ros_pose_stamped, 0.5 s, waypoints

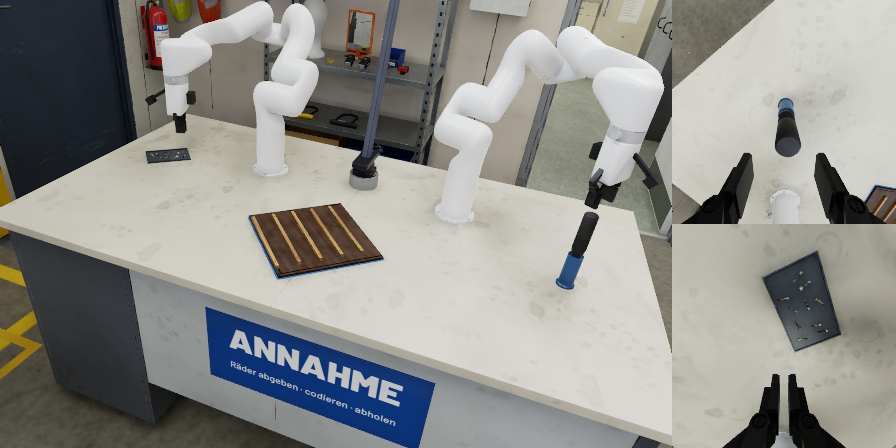R 152 -627 140, -1 1 -100, -94 -33 0, 8. L 288 672 269, 0 0 -100, 83 -56 0, 62. Camera 1533 415 805, -81 -26 -52, -35 93 7
right_pose: {position: {x: 0.1520, y: -0.6269, z: 0.1397}, orientation: {x: -0.815, y: 0.579, z: 0.005, w: 0.001}}
right_gripper: {position: 0.0084}
left_pose: {position: {x: 0.2876, y: 0.6718, z: 0.2690}, orientation: {x: -0.884, y: -0.468, z: -0.001, w: 0.002}}
left_gripper: {position: 0.0620}

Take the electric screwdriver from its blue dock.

right_pose: {position: {x: 0.1334, y: -0.6607, z: 0.1365}, orientation: {x: -0.781, y: 0.624, z: 0.004, w: -0.003}}
right_gripper: {position: 0.0092}
left_pose: {position: {x: 0.2876, y: 0.6718, z: 0.2691}, orientation: {x: -0.884, y: -0.468, z: -0.001, w: 0.002}}
